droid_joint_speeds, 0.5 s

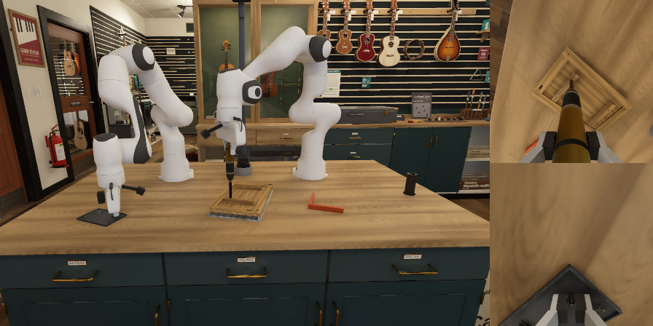R joints -38 28 19 138 -29 18 -106, 525 -478 25, 0 0 -100, 92 38 0, 7. L joints 22 13 24 117 -6 51 -16, 473 -55 242, 0 -1 -100, -91 -42 1, 31. Camera 1476 -18 463, -97 2 -26, 2 100 -1

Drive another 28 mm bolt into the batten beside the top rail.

[0.03, 0.04, -0.04, -0.02, -0.03, -0.03, 0.04, 0.78, 0.00, 0.01, 0.00, -0.01, 0.00, 0.00, 0.00, 1.00]
